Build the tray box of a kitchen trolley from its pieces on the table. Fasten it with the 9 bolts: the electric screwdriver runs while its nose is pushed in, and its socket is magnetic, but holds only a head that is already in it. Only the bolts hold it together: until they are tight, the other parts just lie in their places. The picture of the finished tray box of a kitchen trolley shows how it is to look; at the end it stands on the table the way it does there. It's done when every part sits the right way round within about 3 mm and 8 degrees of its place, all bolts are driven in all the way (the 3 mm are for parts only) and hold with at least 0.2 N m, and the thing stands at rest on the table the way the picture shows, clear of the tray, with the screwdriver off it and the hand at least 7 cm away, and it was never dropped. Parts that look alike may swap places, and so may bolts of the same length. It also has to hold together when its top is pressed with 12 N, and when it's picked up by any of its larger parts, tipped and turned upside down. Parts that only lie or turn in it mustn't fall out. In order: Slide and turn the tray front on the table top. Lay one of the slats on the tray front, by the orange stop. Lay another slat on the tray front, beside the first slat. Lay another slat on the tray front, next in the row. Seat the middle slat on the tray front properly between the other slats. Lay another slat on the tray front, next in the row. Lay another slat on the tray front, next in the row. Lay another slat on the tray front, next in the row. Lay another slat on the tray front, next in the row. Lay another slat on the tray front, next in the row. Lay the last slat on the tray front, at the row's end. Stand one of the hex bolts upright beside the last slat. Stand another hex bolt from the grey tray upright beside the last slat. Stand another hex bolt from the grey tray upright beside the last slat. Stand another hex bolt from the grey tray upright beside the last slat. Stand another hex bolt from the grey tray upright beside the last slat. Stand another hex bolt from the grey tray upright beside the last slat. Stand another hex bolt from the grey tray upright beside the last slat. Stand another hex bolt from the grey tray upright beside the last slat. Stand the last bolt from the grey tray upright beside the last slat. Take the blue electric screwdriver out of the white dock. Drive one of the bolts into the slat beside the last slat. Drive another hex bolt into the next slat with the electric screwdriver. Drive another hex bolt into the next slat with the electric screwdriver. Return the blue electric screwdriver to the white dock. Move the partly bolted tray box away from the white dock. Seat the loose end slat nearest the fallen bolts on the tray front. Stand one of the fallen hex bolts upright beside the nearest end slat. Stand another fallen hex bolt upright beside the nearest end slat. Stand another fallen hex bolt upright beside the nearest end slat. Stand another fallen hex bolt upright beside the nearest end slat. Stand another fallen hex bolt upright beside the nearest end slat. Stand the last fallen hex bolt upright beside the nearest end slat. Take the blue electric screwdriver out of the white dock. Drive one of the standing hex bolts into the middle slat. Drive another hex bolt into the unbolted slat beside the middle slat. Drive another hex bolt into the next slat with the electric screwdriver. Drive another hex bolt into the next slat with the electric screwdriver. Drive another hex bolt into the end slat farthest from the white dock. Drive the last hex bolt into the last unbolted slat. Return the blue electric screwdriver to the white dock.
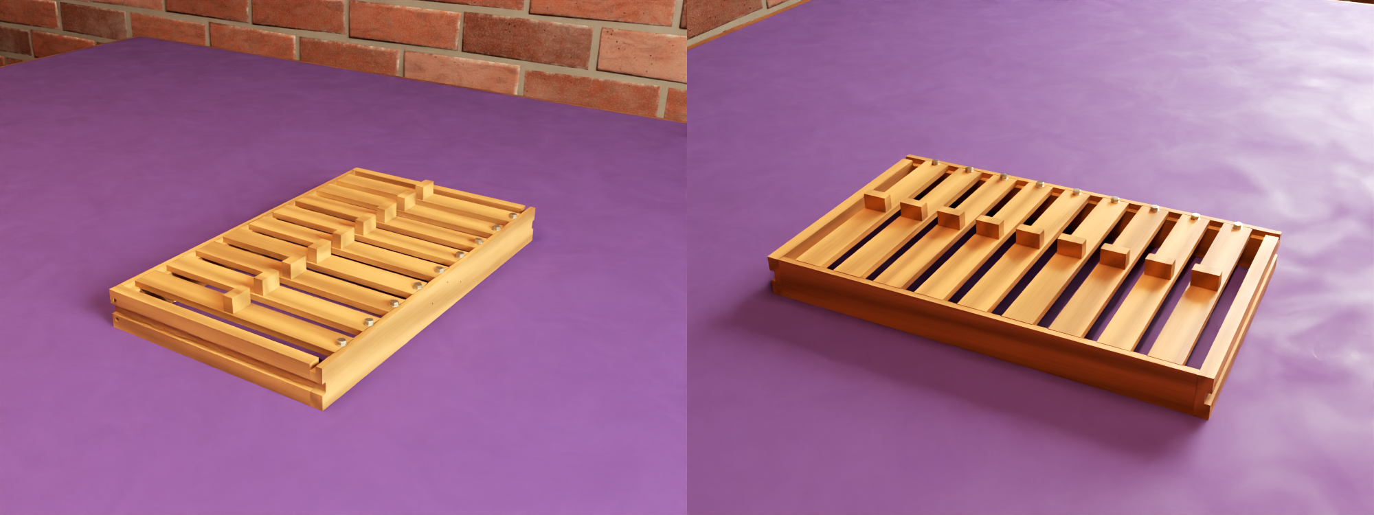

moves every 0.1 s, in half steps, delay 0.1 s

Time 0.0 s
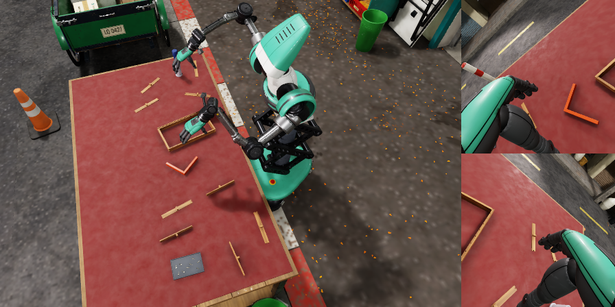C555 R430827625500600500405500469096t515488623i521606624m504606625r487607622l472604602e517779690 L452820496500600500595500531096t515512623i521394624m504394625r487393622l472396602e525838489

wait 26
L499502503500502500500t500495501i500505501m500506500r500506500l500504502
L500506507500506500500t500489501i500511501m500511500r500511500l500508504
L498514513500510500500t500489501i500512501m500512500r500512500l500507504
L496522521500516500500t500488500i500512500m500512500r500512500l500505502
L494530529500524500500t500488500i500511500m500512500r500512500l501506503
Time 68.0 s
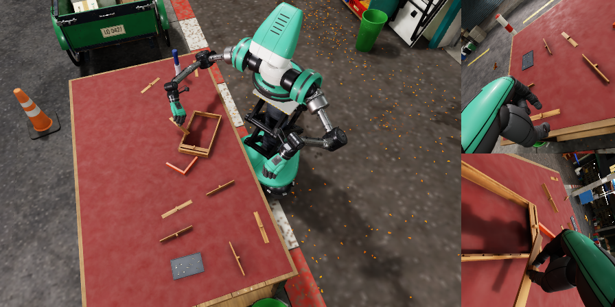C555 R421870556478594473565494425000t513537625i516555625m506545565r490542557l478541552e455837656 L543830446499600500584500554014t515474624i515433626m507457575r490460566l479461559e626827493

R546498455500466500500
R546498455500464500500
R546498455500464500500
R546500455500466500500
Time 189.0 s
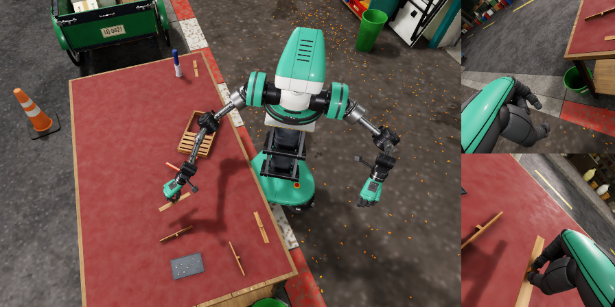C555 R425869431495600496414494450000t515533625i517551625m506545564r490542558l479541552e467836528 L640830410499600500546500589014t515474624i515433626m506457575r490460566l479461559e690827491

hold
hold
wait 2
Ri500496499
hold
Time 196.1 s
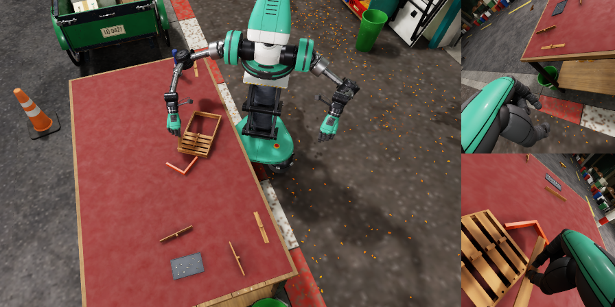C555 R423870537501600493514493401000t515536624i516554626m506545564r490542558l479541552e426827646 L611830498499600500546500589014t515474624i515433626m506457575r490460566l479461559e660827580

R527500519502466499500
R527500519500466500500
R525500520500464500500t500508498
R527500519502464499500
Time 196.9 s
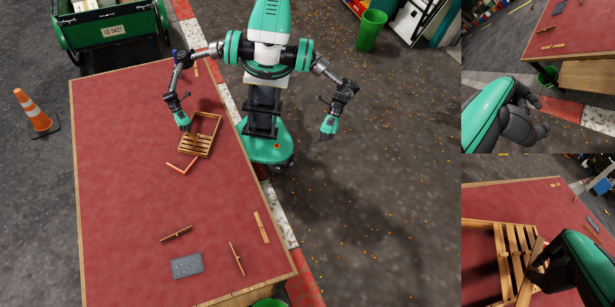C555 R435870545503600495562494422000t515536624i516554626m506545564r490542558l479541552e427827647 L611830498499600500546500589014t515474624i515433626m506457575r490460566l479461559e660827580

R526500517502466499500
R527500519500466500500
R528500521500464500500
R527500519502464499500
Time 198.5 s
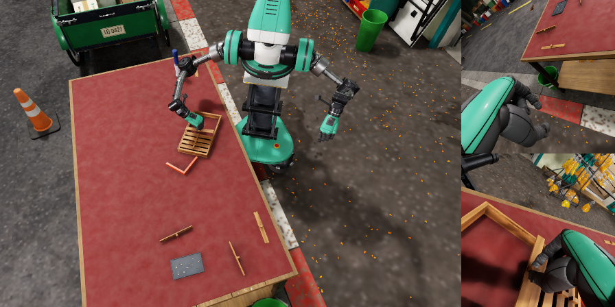C555 R449880555506600499597493476000t515536625i516554626m506545564r490542558l479541552e430836641 L611830498499600500546500589014t515474624i515433626m506457575r490460566l479461559e660827580

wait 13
R502500499
R504504500498508501500
R509510499498516501500
R507510500498512501500
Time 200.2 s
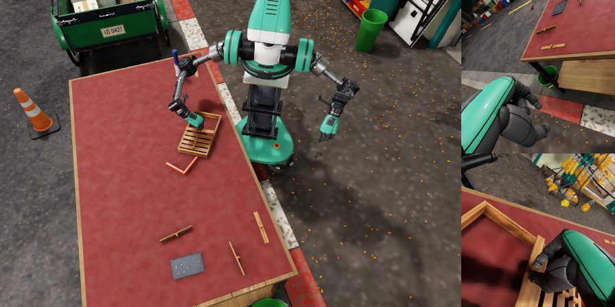C555 R450880555506600498596494474000t515536625i516554626m506545564r490542558l479541552e430836641 L611830498499600500546500589014t515474624i515433626m506457575r490460566l479461559e660827580

R500508500499504498500
R498506501
R500508500
R500506500
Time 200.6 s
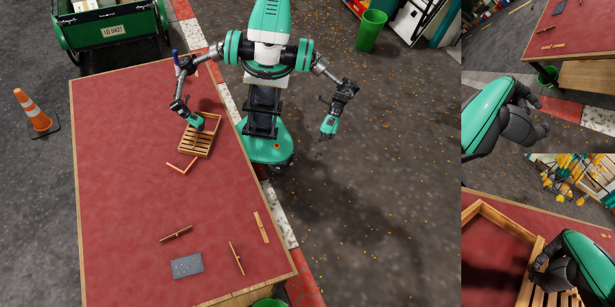C555 R451882555507600497595493469000t515536625i516554626m506545564r490542558l479541552e430836643 L611830498499600500546500589014t515474624i515433626m506457575r490460566l479461559e660827580

R500504500
R498502501
R497502502
R495500503
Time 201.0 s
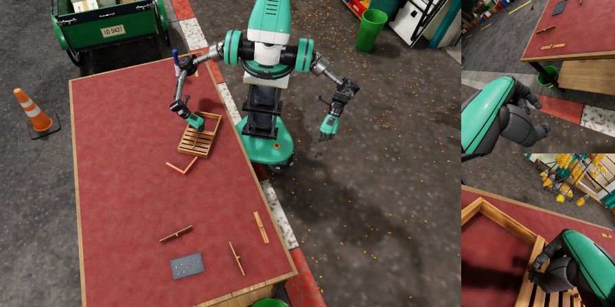C555 R450883555507600497595493469000t515536625i516554626m506545564r490542558l479541552e430836643 L611830498499600500546500589014t515474624i515433626m506457575r490460566l479461559e660827580

R495500503
R497502502501500502500
R500504500500500504500
R500504500501500506500t500504498i501491497
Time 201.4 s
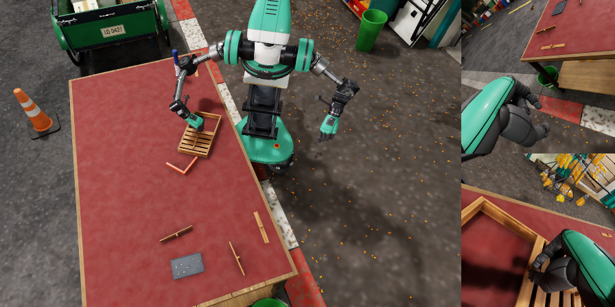C555 R450884556506600498595493469000t515539624i516553626m506545564r490542558l479541552e430836643 L611830498499600500546500589014t515474624i515433626m506457575r490460566l479461559e660827580

R500502500501500506500
R500502500
hold
R500500500t501505499i501493498
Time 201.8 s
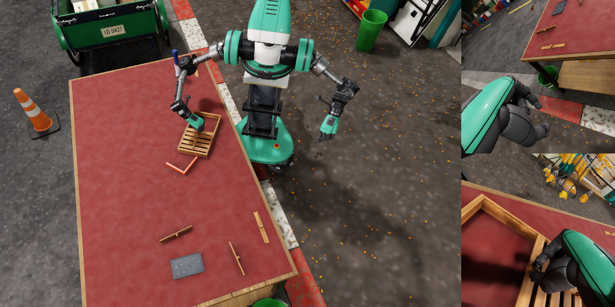C555 R450884555503600498595497469000t515538623i517551625m506545564r490542558l479541552e430836643 L612830498499600500546500589014t515474624i515433626m507457575r490460566l479461559e660827580

R502500499
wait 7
Ri501495498
hold
hold
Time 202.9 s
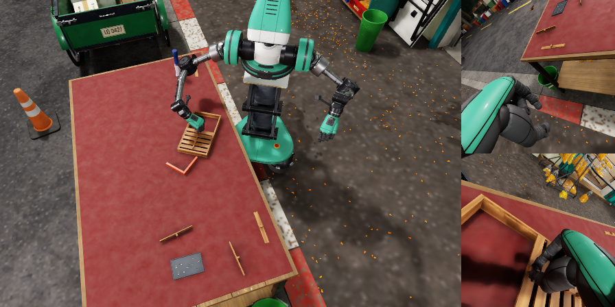C555 R450884555502600498595497469000t515538624i517549625m506545564r490542558l479541552e430836643 L611830498499600500546500589014t515474624i515433626m506457575r490460566l479461559e660827580

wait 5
Rt500504499i500497499
Rt500501500i500499500
Rt500499500i500501500
Rt500499500i500502501
Rt500498500
Rt500497500i499503501
Rt500492500i498510501m500499502r500500502l500500502
Rt500488500i497518501m500499505r500499504l500499502
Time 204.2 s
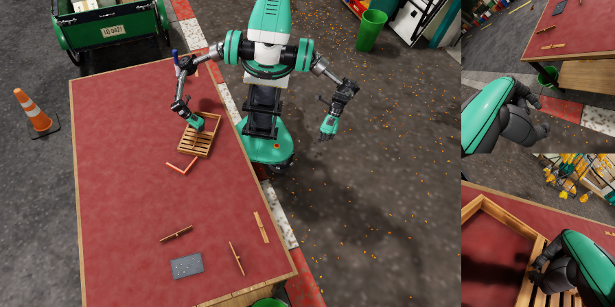C555 R450884555502600498595497469000t515536624i517552626m506545564r490542558l479541552e430836643 L611830498499600500546500589014t515474624i515433626m506457575r490460566l479461559e660827580

Rt501488500i499510499m500500506l500498505
Rt500494500i499507498m500500503r500500504
Rt500502500i500503498m500500502l500500503
Rt500503501i500501500m500500502r500500502l500500502
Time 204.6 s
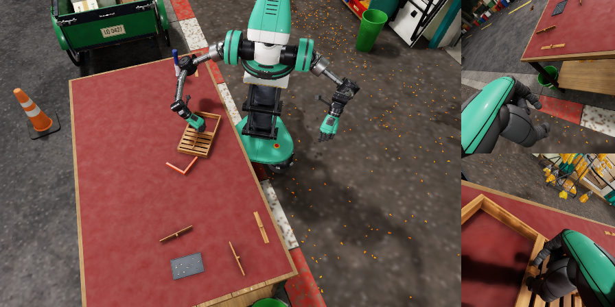C555 R450884555502600498595497469014t515525624i515563625m506544570r490541563l479539557e430836643 L611830498499600500546500589014t515474624i515433626m506457575r490460566l479461559e660827580

Rt500504501i500499501m500500502r500499503l500500502
Rm500500502
Rt500504500m500500502
hold
Rt500504499m500500501
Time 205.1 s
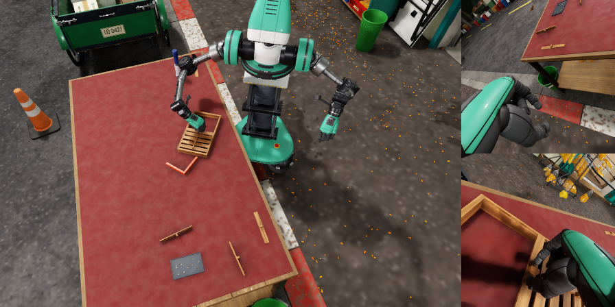C555 R450884555502600498595497469011t515527625i515562626m506544573r490540566l478539559e430836643 L611830498499600500546500589014t515474624i515433626m506457575r490460566l479461559e660827580

Rt500504499
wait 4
R500498500e496492500
R500494500t500499500i500501500
R500482500t500494500i500505500
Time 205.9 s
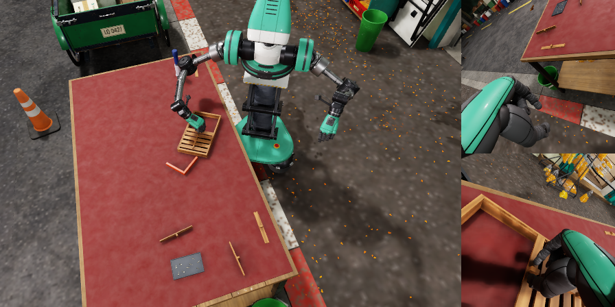C555 R450884555502600498595497469008t515530624i515562626m506544574r490540566l478539559e430835643 L611830498499600500546500589014t515474624i515433626m506457575r490460566l479461559e660827580

R500472500
R501454502t500498500
R501436502
R500434500
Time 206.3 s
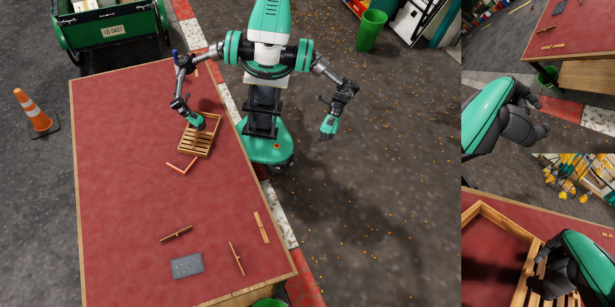C555 R450878555502600498595497469015t515525624i516566626m506544574r490540566l478539559e429833643 L611830498499600500546500589014t515474624i515433626m506457575r490460566l479461559e660827580

R499448498
R500468500
hold
hold
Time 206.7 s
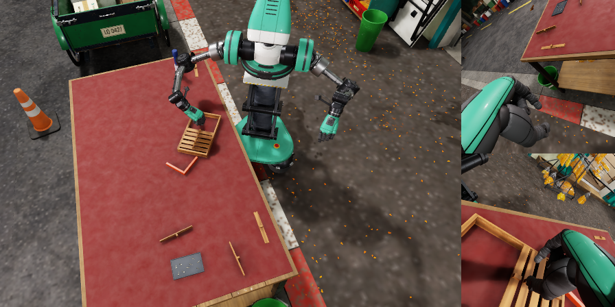C555 R450867555502600498595497469014t515526624i516567626m506544574r490540566l478539559e427830643 L611830498499600500546500589014t515474624i515433626m506457575r490460566l479461559e660827580

hold
hold
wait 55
B500500498
B499501492
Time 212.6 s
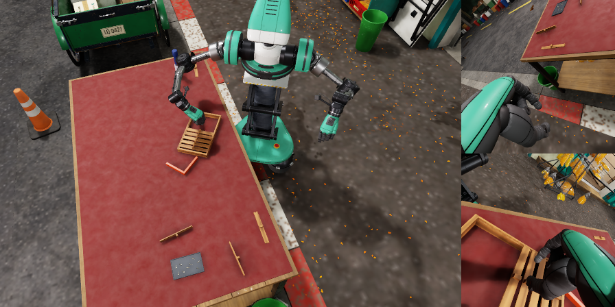C555 R450867555503600498595497469014t515526624i516567626m506544574r490540566l478539559e428830643 L611830498499600500546500589014t515474624i515433626m506457575r490460566l479461559e660827580

B498501484
B498502475
B497503465
B496504456
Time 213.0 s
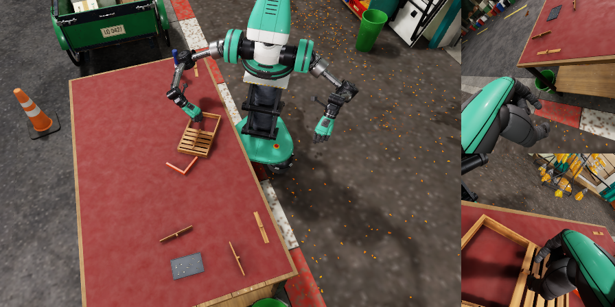C555 R445867562502600498593497463014t515526624i516567626m506544574r490540566l478539559e428830649 L603830496499600500551500586014t515474624i515433626m506457575r490460566l479461559e658827575

B496504449
B496504442
B495505435
B494506430
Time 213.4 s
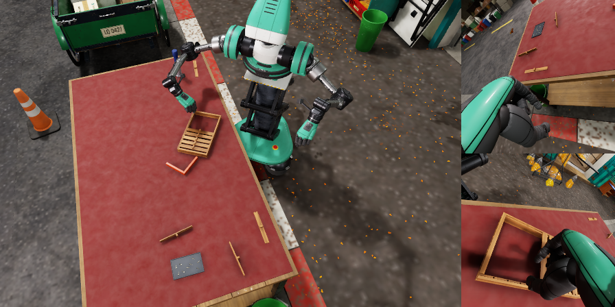C555 R435867582502600498586497449014t515526624i516567626m506544574r490540566l478539559e431830669 L580830491499600500564500577014t515474624i515433626m506457575r490460566l479461559e647827562

B493506425
B493506422
B493507420
B494507418
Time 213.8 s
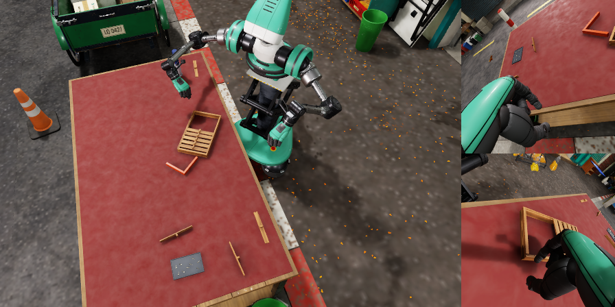C555 R426867613501600497572497430014t515526624i516567626m506544574r490540566l478539559e442830698 L547830491499600500580500560014t515474624i515433626m506457575r490460566l479461559e629827545

B494507418
B493507419
B493506421
B494506425
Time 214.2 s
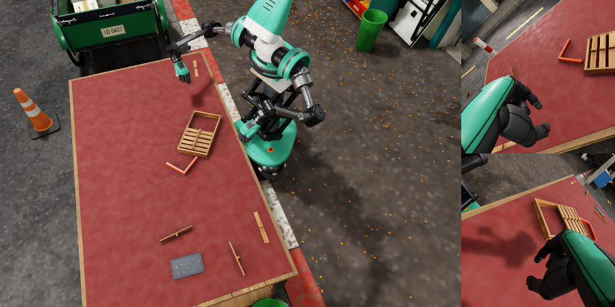C555 R425867647501600497553497415014t515526624i516567626m506544574r490540566l478539559e461830725 L512830499500600501592500539014t515474624i515433626m506457575r490460566l479461559e605827532

B494506429
B494506434
B495505441
B496504448
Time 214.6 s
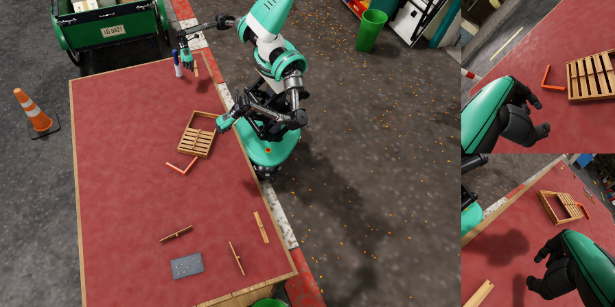C555 R431867676500600497534497406014t515526624i516567626m506544574r490540566l478539559e483830745 L485830513500600501598500519014t515474624i515433626m506457575r490460566l479461559e582827526

B496503455
B497503463
B498502472
B499501482
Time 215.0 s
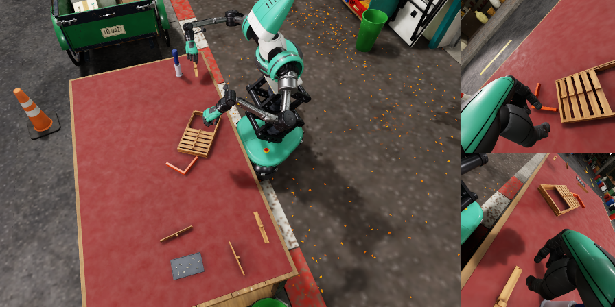C555 R437867693500600497522497402014t515526624i516567626m506544574r490540566l478539559e499830756 L470830524500600501600500506014t515474624i515433626m506457575r490460566l479461559e567827524

B499501491
hold
hold
hold
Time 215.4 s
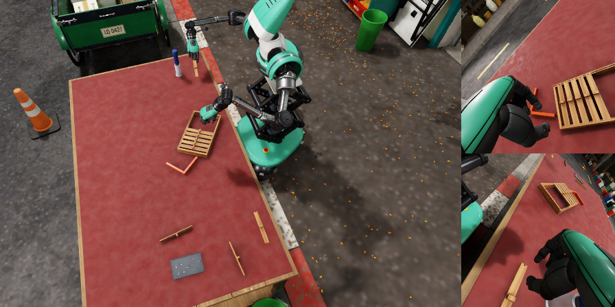C555 R438867696499600497519497402014t515526624i516567626m506544574r490540566l478539559e504830758 L468830527500600501600500504014t515474624i515433626m506457575r490460566l479461559e563827524

hold
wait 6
R499500503
R489510518499502498500
R478518534497504499500
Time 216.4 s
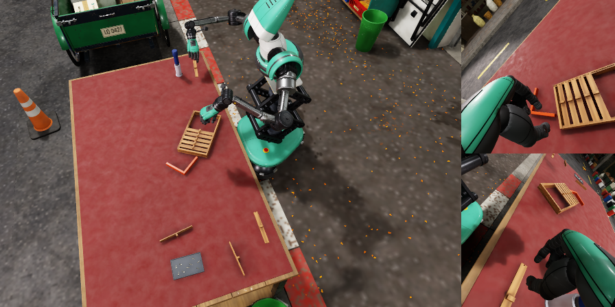C555 R438867696500600497519497402014t515526624i516567626m506544574r490540566l478539559e503830758 L468830526500600501600500504014t515474624i515433626m506457575r490460566l479461559e563827524

R474522538496504498500
R475522537496504498500
R485514522
R495504507
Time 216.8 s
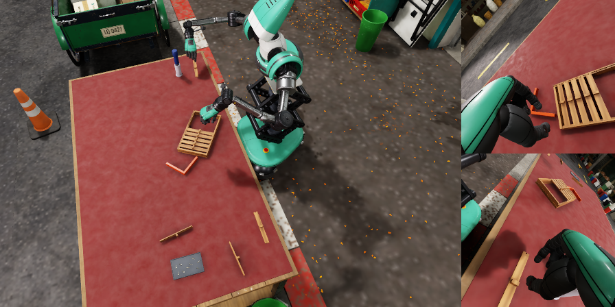C555 R433871703501600494516494402014t515526624i516567626m506544574r490540566l478539559e503831757 L468830526500600501600500504014t515474624i515433626m506457575r490460566l479461559e563827524

hold
hold
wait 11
Rt500501500i499499500
R500506500t500503499i500496499
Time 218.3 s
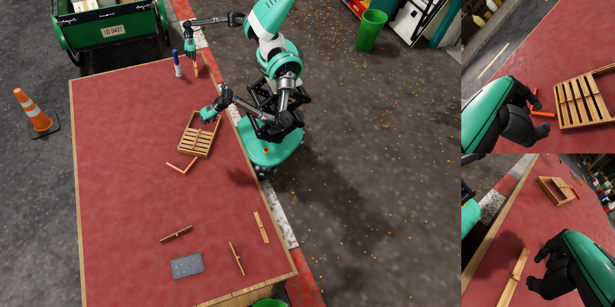C555 R432872704501600494516494401014t515526624i516567626m506544574r490540566l478539559e503832756 L468830526500600501600500504014t515474624i515433626m506457575r490460566l479461559e563827524

R502518499t501508499i501492498m500500498r500500498l500500499
R502534499500502500500t500501500i499500500m500500501r499500500l501500500
R501552502500504500500i500503501r500500501
R502556503i499504501m500500501r500500501l500500501
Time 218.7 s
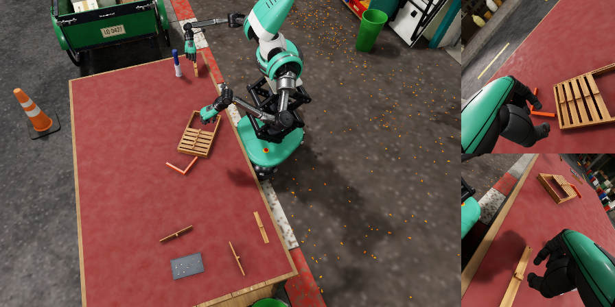C555 R433877704501600494515494401008t515531624i515563625m506544574r490540565l479539559e503833756 L468830526500600501600500504014t515474624i515433626m506457575r490460566l479461559e563827524

R501550502i500501500
R500538500
R500524500
R500516500
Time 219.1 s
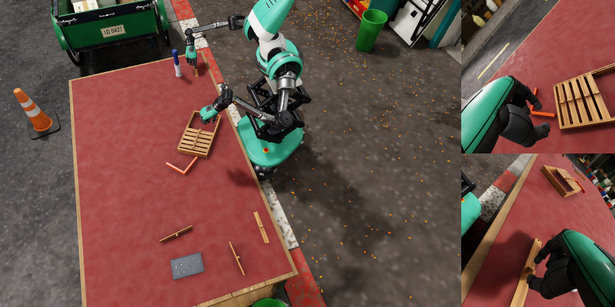C555 R433887704501600494514494401011t515529624i515565625m506544574r490540566l479539560e504836755 L468830526500600501600500504014t515474624i515433626m506457575r490460566l479461559e563827524

R500514500
R500512500
R500508500
hold
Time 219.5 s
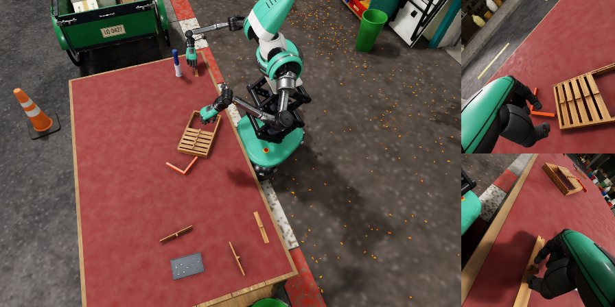C555 R433890704501600494514494401011t515529624i515565625m506544574r490540566l479539560e504838754 L468830526500600501600500504014t515474624i515433626m506457575r490460566l479461559e563827524

hold
R502502499
hold
R501502502t500500501
Rt500502500i500497500
Rt500504500i500496500
Rt500505500i500496500
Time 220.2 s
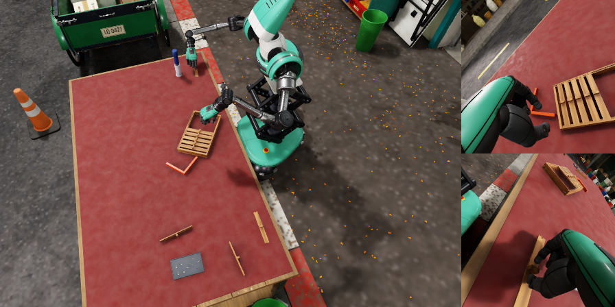C555 R433890704501600494514494401010t515529624i515564625m506544574r490540566l479539560e504838754 L468830526500600501600500504014t515474624i515433626m506457575r490460566l479461559e563827524

Ri500495500
Rt500505500i500495500
Rt500505500i500495500
Rt500506500i501495500
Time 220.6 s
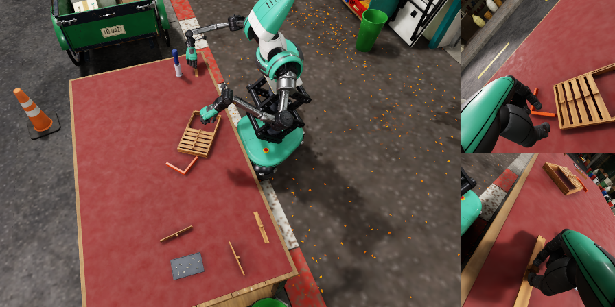C555 R433890704501600494514494401004t515533625i516559626m506544574r490540566l479539560e504838754 L468830526500600501600500504014t515474624i515433626m506457575r490460566l479461559e563827524

Rt500506500i500499500
Rt500506499i500500499
Rt501504499i501495499
Rt501507497i502490497m500500498r500500498l500500498
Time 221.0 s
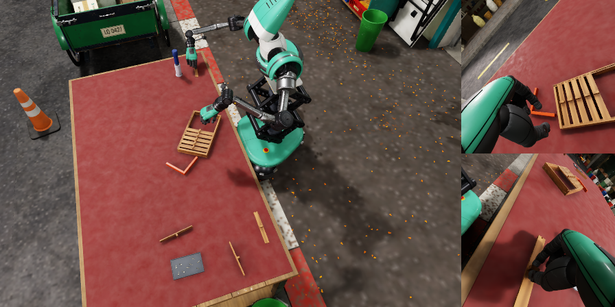C555 R433890704501600494514494401000t515537625i516558626m506544574r490540566l479539560e504838754 L468830526500600501600500504014t515474624i515433626m506457575r490460566l479461559e563827524

Ri502489497m500500497r500500497
Rt500507498m500500497r500500497l501500497
Rt501508498m500500497r500500497
R500498500m500500497r500500497l501501498
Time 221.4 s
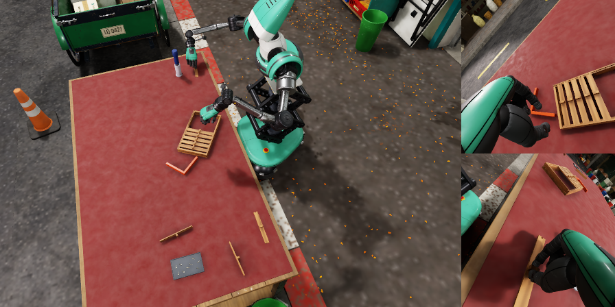C555 R433890704501600494514494401000t515537625i517556626m506544571r490540563l479539557e504838754 L468830526500600501600500504014t515474624i515433626m506457575r490460566l479461559e563827524

R500494500m500500497r500500497l500500498
R500480500m500500497r500500497l500500498
R501462502i501492497m500500497r500501497l500500498
R501440502m500500497l500501498
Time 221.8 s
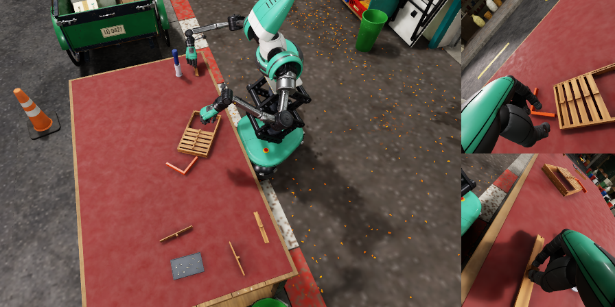C555 R433888704501600494514494401000t515537625i517555626m507544567r490540559l479540554e504837754 L468830526500600501600500504014t515474624i515433626m506457575r490460566l479461559e563827524

R502422499
R500424500r500501499l500501499e495468512
R500440500
R500462500
